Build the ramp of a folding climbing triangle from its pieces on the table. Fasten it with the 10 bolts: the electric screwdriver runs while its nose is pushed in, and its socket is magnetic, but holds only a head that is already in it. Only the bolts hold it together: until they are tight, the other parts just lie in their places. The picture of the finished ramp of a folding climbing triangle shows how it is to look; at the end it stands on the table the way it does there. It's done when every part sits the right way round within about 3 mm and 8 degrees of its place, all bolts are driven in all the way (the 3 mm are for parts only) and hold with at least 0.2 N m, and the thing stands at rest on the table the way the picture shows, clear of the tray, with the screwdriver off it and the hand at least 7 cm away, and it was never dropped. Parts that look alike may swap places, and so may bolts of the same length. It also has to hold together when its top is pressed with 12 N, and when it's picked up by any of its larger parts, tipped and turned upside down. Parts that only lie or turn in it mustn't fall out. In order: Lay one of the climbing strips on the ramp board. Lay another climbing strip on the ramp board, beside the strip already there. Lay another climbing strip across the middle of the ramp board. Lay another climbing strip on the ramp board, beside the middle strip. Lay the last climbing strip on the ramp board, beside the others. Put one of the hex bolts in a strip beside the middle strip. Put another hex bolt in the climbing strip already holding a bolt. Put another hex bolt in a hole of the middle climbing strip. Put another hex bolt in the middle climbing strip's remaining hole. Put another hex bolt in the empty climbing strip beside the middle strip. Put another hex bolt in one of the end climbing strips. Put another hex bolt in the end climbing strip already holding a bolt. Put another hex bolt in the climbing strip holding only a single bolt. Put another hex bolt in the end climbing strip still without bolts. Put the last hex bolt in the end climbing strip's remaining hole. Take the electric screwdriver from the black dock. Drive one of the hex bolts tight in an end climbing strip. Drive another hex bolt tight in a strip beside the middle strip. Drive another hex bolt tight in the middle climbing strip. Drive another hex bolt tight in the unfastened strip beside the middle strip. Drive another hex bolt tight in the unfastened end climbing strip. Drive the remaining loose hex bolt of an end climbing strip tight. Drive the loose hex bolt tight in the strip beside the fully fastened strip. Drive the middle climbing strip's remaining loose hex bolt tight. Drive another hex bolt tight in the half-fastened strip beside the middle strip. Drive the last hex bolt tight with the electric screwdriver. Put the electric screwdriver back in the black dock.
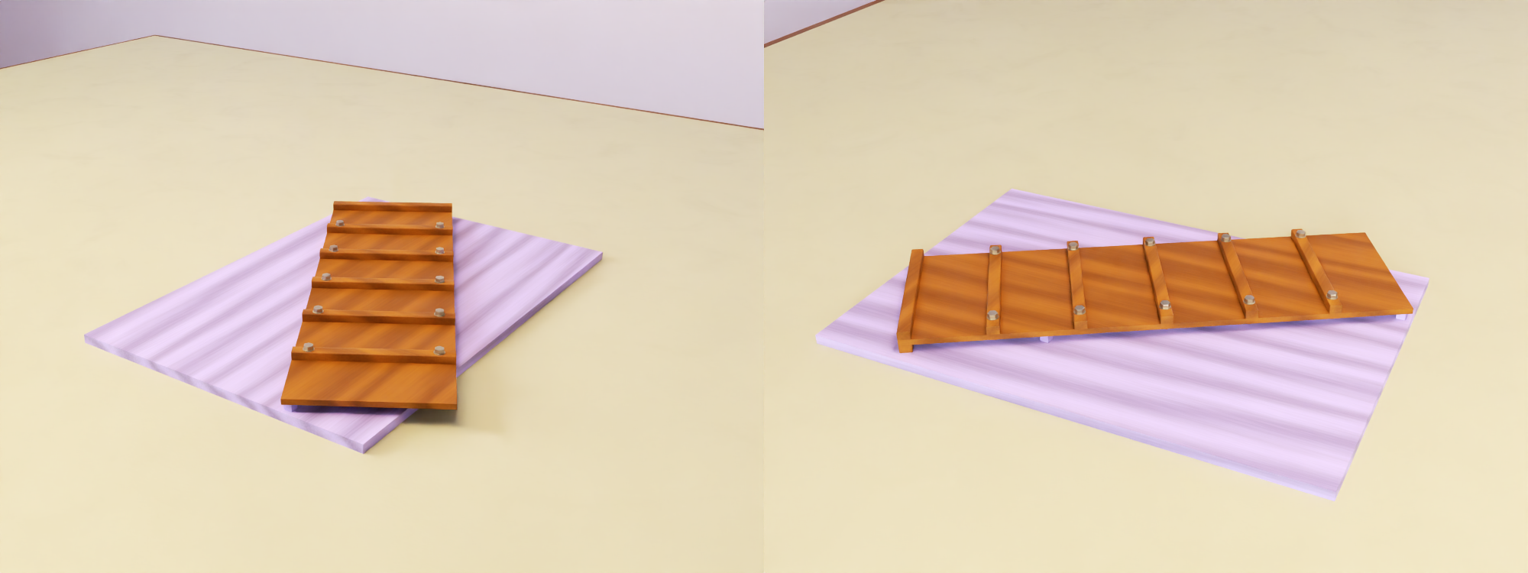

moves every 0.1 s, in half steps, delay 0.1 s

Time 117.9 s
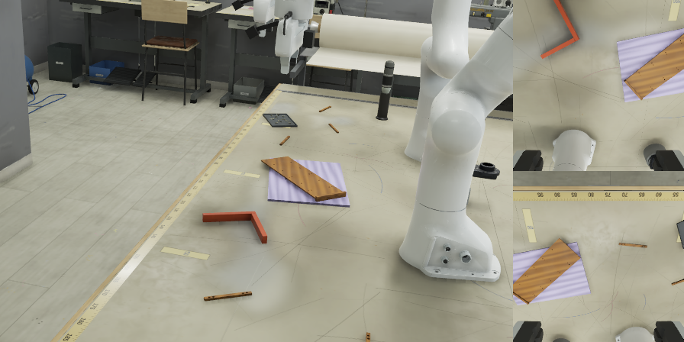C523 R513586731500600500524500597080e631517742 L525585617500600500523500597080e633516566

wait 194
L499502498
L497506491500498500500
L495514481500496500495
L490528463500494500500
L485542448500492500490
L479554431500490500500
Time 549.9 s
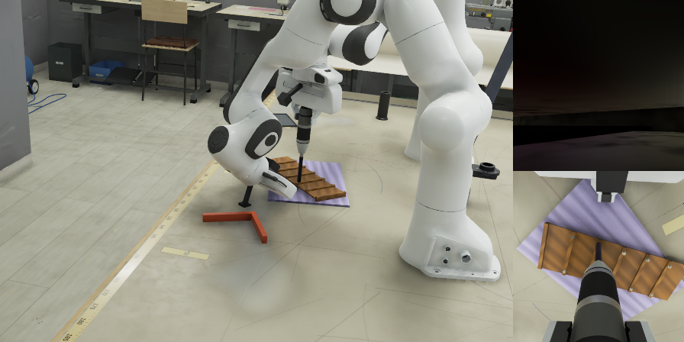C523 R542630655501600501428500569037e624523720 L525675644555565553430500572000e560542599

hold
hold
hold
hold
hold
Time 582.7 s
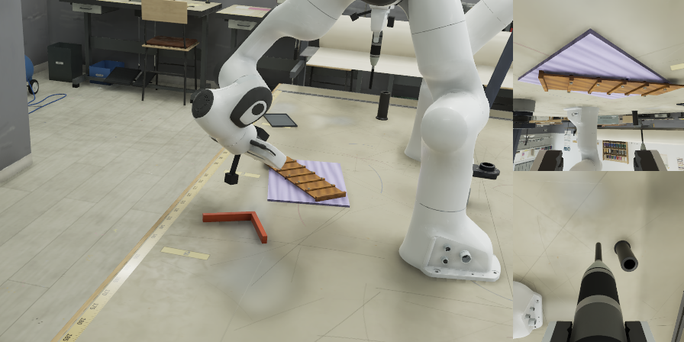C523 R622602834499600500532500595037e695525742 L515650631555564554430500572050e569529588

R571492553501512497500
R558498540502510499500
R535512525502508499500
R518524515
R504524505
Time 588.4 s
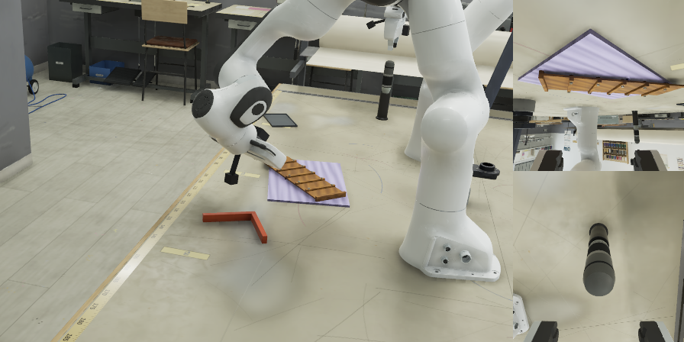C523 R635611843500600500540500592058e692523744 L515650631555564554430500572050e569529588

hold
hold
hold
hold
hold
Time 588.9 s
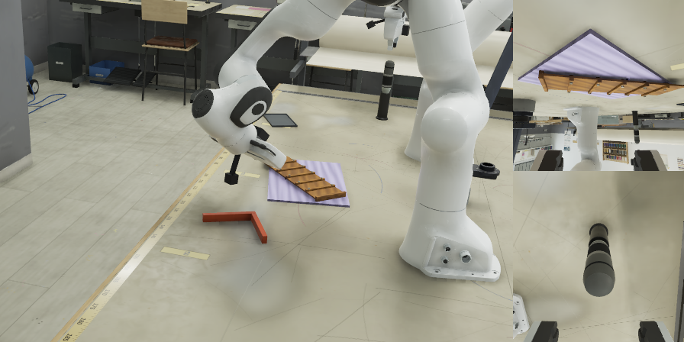C523 R635611843500600500540500592058e692523744 L515650631555564554430500572050e569529588

hold
hold
hold
hold
hold
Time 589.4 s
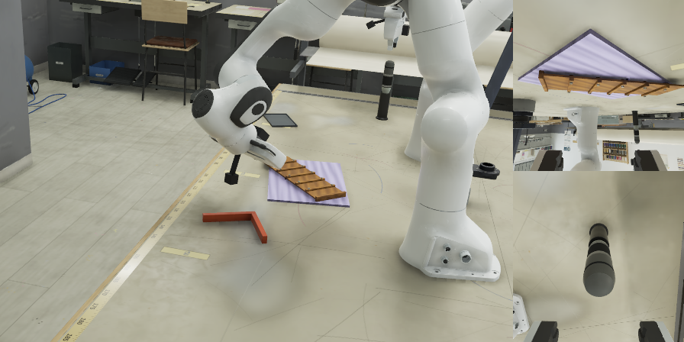C523 R635611843500600500540500592058e692523744 L515650631555564554430500572050e569529588

done
